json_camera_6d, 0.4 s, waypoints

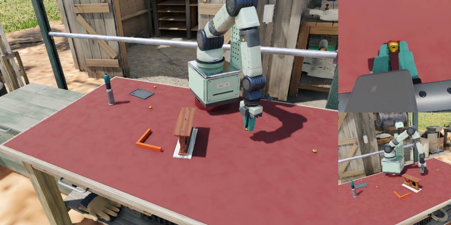R 369 68 1216, 7 86 50, -45 -42 79, 17. Camera 760, -7 -86 -50
{"arm": {"position": [0.369, 0.068, 1.216], "rotation": [-0.888, 0.280, -0.364, -0.454, -0.418, 0.787], "gripper": 0.017}}

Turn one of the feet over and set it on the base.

{"arm": {"position": [0.269, -0.029, 1.176], "rotation": [-0.965, 0.187, -0.183, -0.251, -0.467, 0.848], "gripper": 0.014}}
